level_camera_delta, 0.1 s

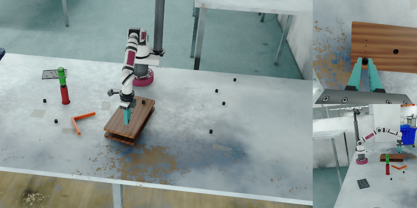R -99 1081 1243, 0 100 0, 33 0 94, 16. Camera 1191, 2 62 79, 100 -4 0

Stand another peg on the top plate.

R500503500500500500494
